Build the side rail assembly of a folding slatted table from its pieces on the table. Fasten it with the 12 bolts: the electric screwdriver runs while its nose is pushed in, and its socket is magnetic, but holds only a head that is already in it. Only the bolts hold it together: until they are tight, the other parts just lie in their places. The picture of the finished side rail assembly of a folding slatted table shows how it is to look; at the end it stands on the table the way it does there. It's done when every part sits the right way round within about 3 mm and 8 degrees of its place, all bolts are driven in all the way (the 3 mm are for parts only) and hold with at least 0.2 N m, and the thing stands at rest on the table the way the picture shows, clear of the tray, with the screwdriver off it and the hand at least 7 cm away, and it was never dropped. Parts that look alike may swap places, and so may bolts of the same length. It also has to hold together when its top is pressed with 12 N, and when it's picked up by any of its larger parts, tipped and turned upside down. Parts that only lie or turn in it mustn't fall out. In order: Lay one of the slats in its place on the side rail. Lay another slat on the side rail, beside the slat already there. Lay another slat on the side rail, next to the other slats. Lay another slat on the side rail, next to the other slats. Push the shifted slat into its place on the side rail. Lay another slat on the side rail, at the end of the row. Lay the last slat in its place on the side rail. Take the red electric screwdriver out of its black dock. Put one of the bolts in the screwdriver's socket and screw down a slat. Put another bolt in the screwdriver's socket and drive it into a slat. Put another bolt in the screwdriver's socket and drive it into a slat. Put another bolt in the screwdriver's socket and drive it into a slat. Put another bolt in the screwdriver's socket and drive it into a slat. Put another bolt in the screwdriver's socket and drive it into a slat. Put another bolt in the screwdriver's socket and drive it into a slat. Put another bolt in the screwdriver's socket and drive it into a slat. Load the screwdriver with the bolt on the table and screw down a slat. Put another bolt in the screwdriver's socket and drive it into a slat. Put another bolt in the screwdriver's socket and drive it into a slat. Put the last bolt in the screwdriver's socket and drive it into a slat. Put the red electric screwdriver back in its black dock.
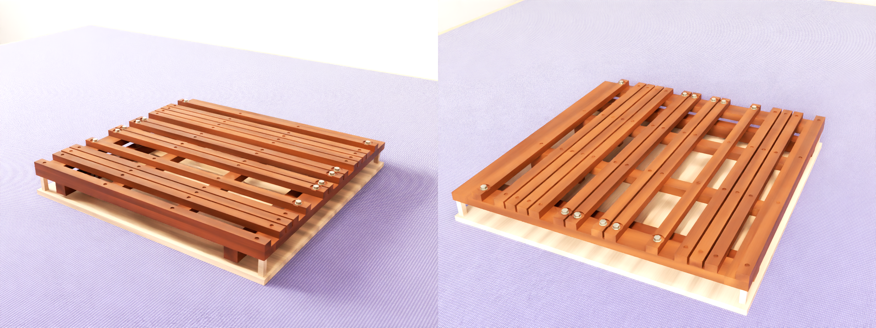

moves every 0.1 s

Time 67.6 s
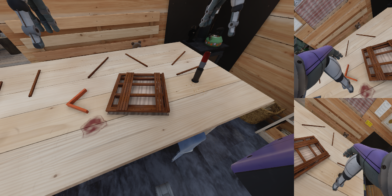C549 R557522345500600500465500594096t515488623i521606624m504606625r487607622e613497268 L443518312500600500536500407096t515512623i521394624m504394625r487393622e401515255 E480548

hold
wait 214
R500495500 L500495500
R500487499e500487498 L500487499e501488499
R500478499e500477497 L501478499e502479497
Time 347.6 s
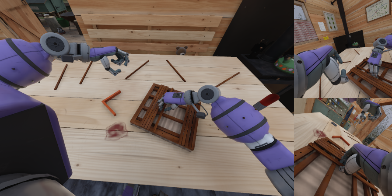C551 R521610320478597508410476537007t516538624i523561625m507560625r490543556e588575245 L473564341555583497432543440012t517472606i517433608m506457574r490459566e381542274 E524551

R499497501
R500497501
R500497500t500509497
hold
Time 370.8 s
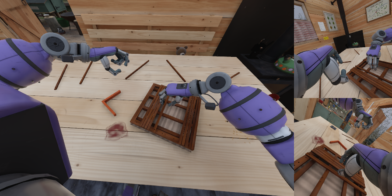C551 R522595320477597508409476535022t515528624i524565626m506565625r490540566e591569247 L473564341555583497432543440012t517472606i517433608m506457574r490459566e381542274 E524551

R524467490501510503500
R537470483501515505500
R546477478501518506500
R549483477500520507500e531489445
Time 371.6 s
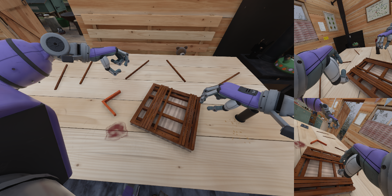C551 R559577303468592525445461574022t515528624i524565626m506565625r490540566e612558209 L473564341556583497432543440012t517472606i517433608m506457574r490459566e381542274 E524551

R550484476499519510500
R551483477499520510500
R551483477498519510500
R550483477498518511500
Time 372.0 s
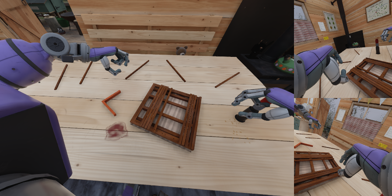C551 R581569294463587533475456586022t515528624i524565626m506565625r490540566e614542187 L473564341556583497432543440012t517472606i517433608m506457574r490459566e381542274 E524551

R548485478498517511500e495435467
R541489483498515509500 Le500500500
R532490487499512507500e493469484
R518493493500507504500
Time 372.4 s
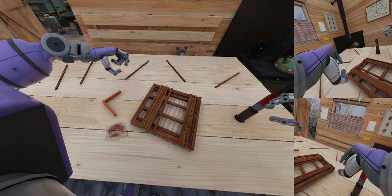C551 R596565287460583539497456590022t515528624i524565626m506565625r490540566e612521176 L473565342556583497432543440012t517472606i517433608m506457574r490459566e381542275 E524551

hold
hold
R499500500
hold
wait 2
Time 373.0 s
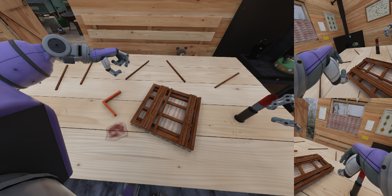C551 R597565287460583539499456590022t515528624i524565626m506565625r490540566e612521175 L473565342555583497432543440012t517472606i517433608m506457574r490459566e381542275 E524551

hold
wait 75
E490496
E466486
E433473
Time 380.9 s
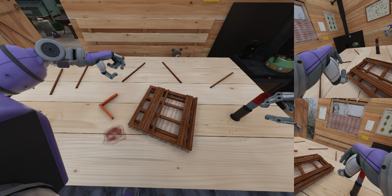C551 R597567291458583537494456590022t515528624i524565626m506565625r490540566e617522180 L471567340556583500435543437012t517472606i517433608m506457574r490459566e382544268 E520549

E400460
E373449
E358443
E355442
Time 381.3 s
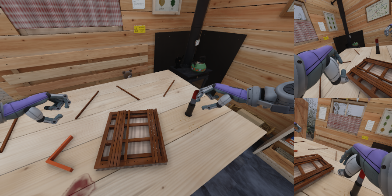C539 R558565324445583514454456577022t515528624i524565626m506565625r490540566e626521235 L423565310550583525471543414012t517472606i517433608m506457574r490459566e377542206 E490537

E367446
E392456
E426470
hold
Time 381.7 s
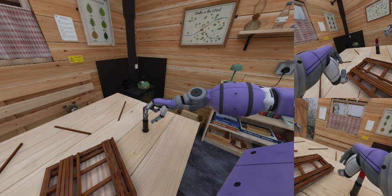C528 R505575341445583487423456546022t515528624i524565626m506565625r490540566e608530294 L393575264532583546515543411012t517472606i517433608m506457574r490459566e402552151 E464527

hold
hold
hold
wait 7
B500500501
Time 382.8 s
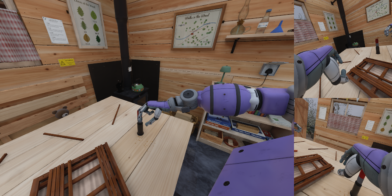C526 R496575342446583483420456542022t515528624i524565626m506565625r490540566e601531302 L389575259529583547520543412012t517472606i517433608m506457574r490459566e404552146 E462526

B500499505
B500498512
B501497521
B501496530
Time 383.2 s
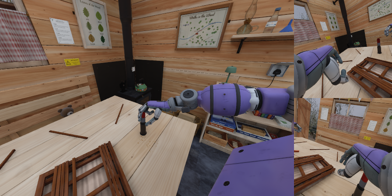C526 R497575340446583483420456541022t515528624i524565626m506565625r490540566e604531300 L391575257528583548521543412012t517472606i517433608m506457574r490459566e406552145 E462526

B501495538
B501495545
B502494553
B502493558
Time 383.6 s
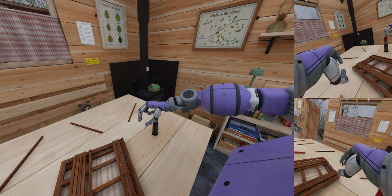C526 R490573337447583482419456539022t515528624i524565626m506565625r490540566e598528298 L386573251528583548523543413012t517472606i517433608m506457574r490459566e402550141 E462526

B502492563
B502491569
B503490574
B503490578
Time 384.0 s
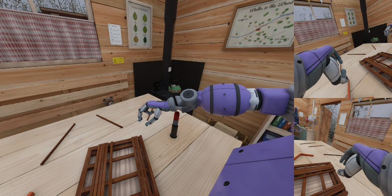C527 R492572337447583482419456539022t515528624i524565626m506565625r490540566e601528298 L388572251528583548523543413012t517472606i517433608m506457574r490459566e404549142 E462526

R500500501 B503490581
B503490583
B503490584
B503489584
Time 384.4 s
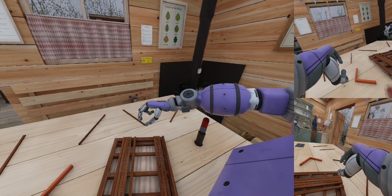C526 R490572346447583481419457538022t515528624i524565626m506565625r490540566e600527307 L387572259527583549524543413012t517472606i517433608m506457574r490459566e404549149 E462526

B503489585
B503489584
B503490582
B503490580
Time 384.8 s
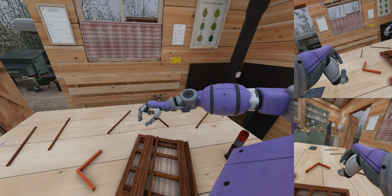C527 R492576342447583482420457540022t515528624i524565626m506565625r490540566e601531300 L387576258528583548522543412012t517472606i517433608m506457574r490459566e401553148 E462526

B502490577
B502491573
B502492568
B502492561
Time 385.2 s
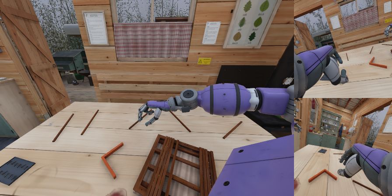C526 R494577342447583482419457540022t515528624i524565626m506565625r490540566e602533302 L389577257528583548522543413012t517472606i517433608m506457574r490459566e405554147 E462526

B502493555
B502494549
B502495543
B501495535
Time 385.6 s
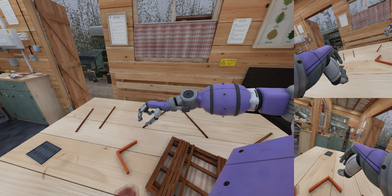C526 R494576342447583482419457540022t515528624i524565626m506565625r490540566e601531302 L388576257528583548522543412012t517472606i517433608m506457574r490459566e404553146 E462526

B500496526
B500498519
B500499511
hold
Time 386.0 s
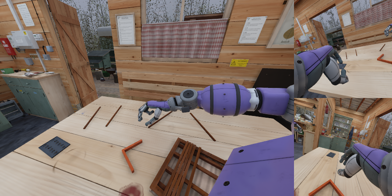C526 R495576342446583483420456541022t515528624i524565626m506565625r490540566e601531302 L389576259529583548521543412012t517472606i517433608m506457574r490459566e404553146 E462526

hold
hold
hold
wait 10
R500502500 L500502500e500504500
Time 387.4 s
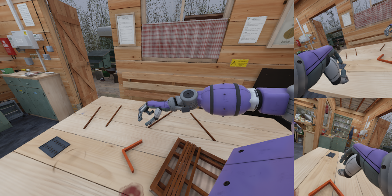C526 R495576342446583483420456541022t515528624i524565626m506565625r490540566e601531302 L389576259529583547521543412012t517472606i517433608m506457574r490459566e404553146 E462526

R500507500 L500507500e502518502
R500514500e500513501 L500514500e503534504
R500521500e500521501 L500521500e504544506
R500527500499500500500e499526501 L500528500499500499500e504550506
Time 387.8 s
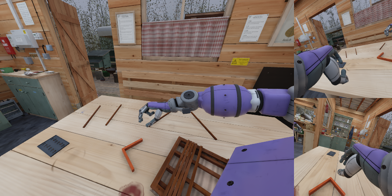C526 R498577340446583483420457541022t515528624i524565626m506565625r490540566e604531301 L392577257529583547521543412012t517472606i517433608m506457574r490459566e409560145 E462526

R500529500e499527501 L500529500e503551507
R500532500e499529501 L500531501500500500500e503551507
R499531500e499528500 L500531501e502548506
R500528500e499526500 L500528500e500544505
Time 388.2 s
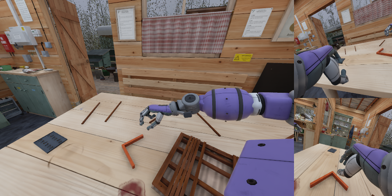C526 R498582339446582482420457542022t515528624i524565626m506565625r490540566e603536300 L391582256529583547521542412012t517472606i517433608m506457574r490459566e410573148 E462526

R500523500e499521499 L500523499e499539503
R501515500501500500500e500515498 L500515500e498530503
R501508500 L500508500e497522502
L500501500501500501500
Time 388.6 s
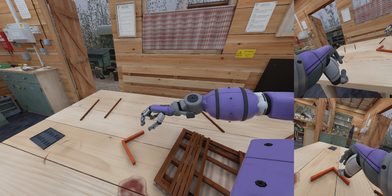C527 R501580339446583483420457541022t515528624i524565626m506565625r490540566e607533300 L395580255529583547522542412012t517472606i517433608m506457574r490459566e415576149 E462526

hold
L500500500500500500500
L500502500
hold
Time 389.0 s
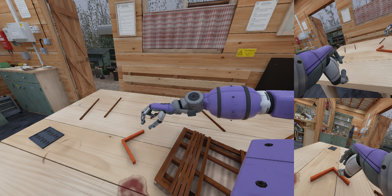C526 R501577339446583483420456541022t515528624i524565626m506565625r490540566e606531300 L394577254528583548522543412012t517472606i517433608m506457574r490459566e415574148 E462526

hold
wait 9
Rt499496501i499505501m500498499
Rt499485502i498518502m499486488
Rt499471501i497531501m499479470
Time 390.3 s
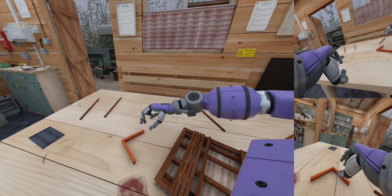C526 R501577338446583483420456541032t515520626i523577628m505556618r490540566e606531300 L394577254528583548522543412012t517472606i517433608m506457574r490459566e415574148 E462526

Rt500466498i494532498m500482456
Rt501473497i494523496m501493464
Ri495510496m501499483
Rm501500495
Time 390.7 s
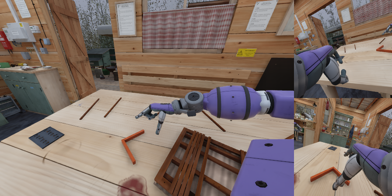C526 R501577338446583483420456541070t515488623i516603625m506543577r490540566e606531300 L394577254528583548522543412012t517472606i517433608m506457574r490459566e415574148 E462526

Rm500500497
hold
hold
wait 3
R500500501
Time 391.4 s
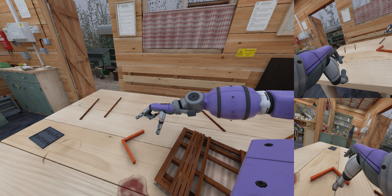C526 R501577339446583483420456541070t515488623i516601625m506543574r490540566e606531300 L394577254528583548522543412012t517472606i517433608m506457574r490459566e415574148 E462526

R501501504500500499500
R503501509499501498500
R506502514499501496500
R509503520498502494500
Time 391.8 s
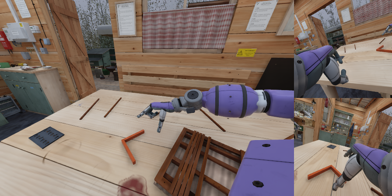C526 R502578343450585482418460542070t515488623i516601625m506543574r490540566e605532301 L394577254528583548522543412012t517472606i517433608m506457574r490459566e415574148 E462526

R512505525497504493500
R516507531497506491500
R522508537496509488500
R528509544494514485500
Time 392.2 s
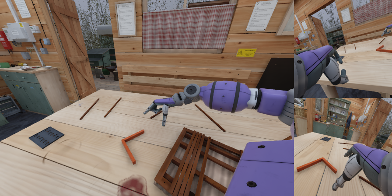C526 R511581357461590482419476553070t515488623i516601625m506543574r490540566e603534304 L394577254528583548522543412012t517472606i517433608m506457574r490459566e415574148 E462526

R534510549494519484500
R540511552493524483500
R547510554492529483500
R555508556492536483500
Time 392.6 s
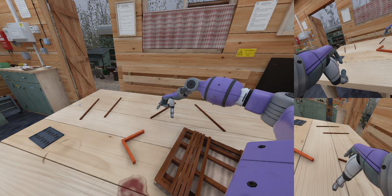C526 R529585379476595482441501580070t515488623i516601625m506543574r490540566e599540308 L394577254528583548522543412012t517472606i517433608m506457574r490459566e415574148 E462526

R562507554493541483500e488508511
R568505549493546484500
R571502543495549486500
R571501534497551487500
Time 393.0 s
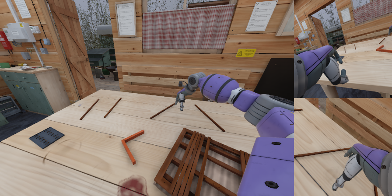C527 R557586396485598484505516598070t515488623i516601625m506543574r490540566e593542310 L393576252528583548522543412012t517472606i517433608m506457574r490459566e414573146 E462526

R571500525498551488500
R570499516500551489500
R564497507502548489500
R558496499503545489500
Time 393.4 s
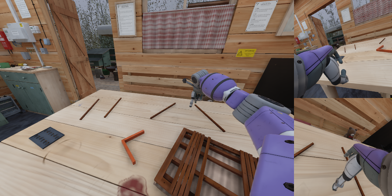C527 R586586402492599493572511569070t515488623i516601625m506543574r490540566e587544314 L393576252528583548522543412012t517472606i517433608m506457574r490459566e414573146 E462526

R552496494503542490500e488505508
R542496491504536490500
R533496490503530491500
R526496490503524492500
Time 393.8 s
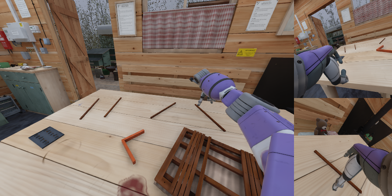C526 R604585401502600499597499526070t515488623i516601625m506543574r490540566e584546319 L394577254528583548522543412012t517472606i517433608m506457574r490459566e415574148 E462526

R518497492502517494500
R512498494501511495500
R505499497501505497500
hold
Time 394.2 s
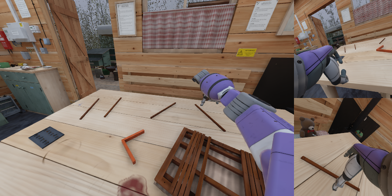C526 R608584399507600501599492512070t515488623i516601625m506543574r490540566e582546320 L394577254528583548522543412012t517472606i517433608m506457574r490459566e415574148 E462526

R500500500500500500500
hold
hold
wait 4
R500502500t500509501i500497500
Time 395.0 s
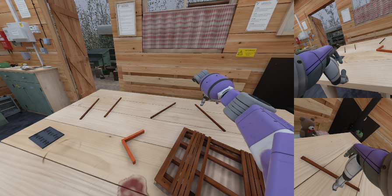C526 R608584399507600501599493512070t515488623i516601625m506543574r490540566e582546320 L394577254528583548522543412012t517472606i517433608m506457574r490459566e415574148 E462526

R500507500t500515501i500491500
R500512500t500515500i500491500
R500515500t500512494
R500516500t500512487i500493491
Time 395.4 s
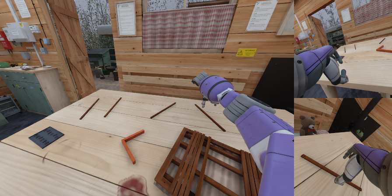C526 R608588399507600501599493512047t516505623i516591626m506543574r490540566e582548320 L394577254528583548522543412012t517472606i517433608m506457574r490459566e415574148 E462526

R500516500t500511484i499490485
R500515500t500509488i500489483
R500515500t501511493i501491489
R500516500t501510498i502490496
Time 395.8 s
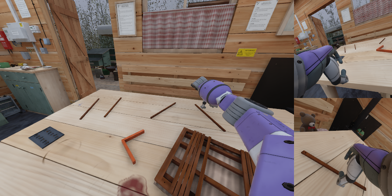C526 R608595399507600501599493512027t516518607i516577608m506543574r490540566e582550320 L394577254528583548522543412012t517472606i517433608m506457574r490459566e415574148 E462526

R500516500t501505499i501490499
R500514501i500495500
R501514500t500499500i500496500
R501512500i500498500
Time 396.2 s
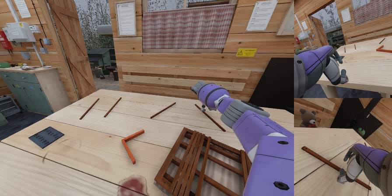C526 R609601399507600501599493512018t517523606i517569608m506543574r490540566e581552320 L394577254528583548522543412012t517472606i517433608m506457574r490459566e415574148 E462526

Rt500503500
R500502500t500504500
Rt500502499i500497499
Rt500505498i501493497m500500497r500500497
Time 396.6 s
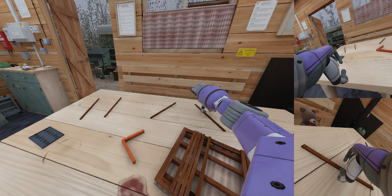C526 R609603399507600501599493512014t517526606i517567608m506543574r490540566e581553320 L394577254528583548522543412012t517472606i517433608m506457574r490459566e415574148 E462526

Rt501508497i502490496
Rt500499501i499502501m500500499r500500499
Rt500498502m500500502r500500502
Ri499506503
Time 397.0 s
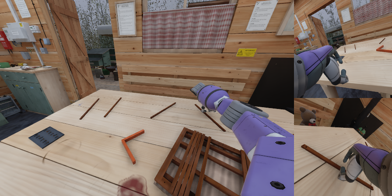C526 R609603399507600501599493512010t517528606i518564607m506543572r490540564e581553320 L394577254528583548522543412012t517472606i517433608m506457574r490459566e415574148 E462526

Rm500500502
hold
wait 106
R499502500
R499505500500499500500
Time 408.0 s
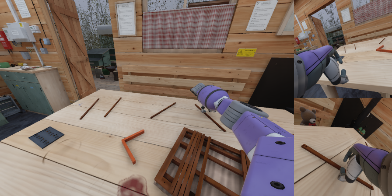C526 R608604399507600501599493512012t517528607i518566608m506543574r490540566e581553320 L394577254528583548522543412012t517472606i517433608m506457574r490459566e415574148 E462526

R498507501
R499506501
R499506500
R500506500
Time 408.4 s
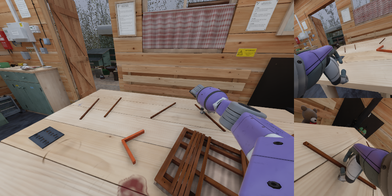C526 R608606400507600501599493513012t517528607i518566608m506543574r490540566e580554320 L394577254528583548522543412012t517472606i517433608m506457574r490459566e415574148 E462526

R500506500
R499505500
R499505500
R500506500
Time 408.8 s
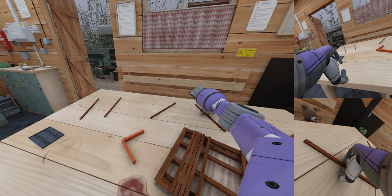C526 R608609400507600501599493513012t517528607i518566608m506543574r490540566e579555320 L394577254528583548522543412012t517472606i517433608m506457574r490459566e415574148 E462526

R500506500
R500505499
R500500500
R501499500
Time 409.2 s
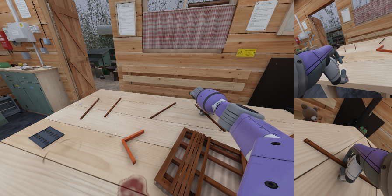C527 R607607397507600501599493513012t517528606i518566608m506543574r490540566e578554317 L394575252529583548522543412012t517472606i517433608m506457574r490459566e414572146 E462526

Rt500499501
hold
hold
Rt500499500
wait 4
Rt500501500i500498499
R500501500t500503499i500496498m500500499r500500499
Rt501506498i501494497m500500497r500500497
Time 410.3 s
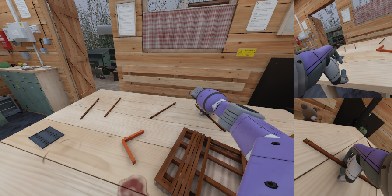C526 R608609400507600501599493513010t517528606i518564607m506543573r490540565e579555320 L394577254528583548522543412012t517472606i517433608m506457574r490459566e415574148 E462526

R500501500t501508497i501493497
R500501500t501505499i501496499m500500497r500500497
R500502500t500504499i500496499m500500497r500500497
R500503500t500501500i500498500m500500497
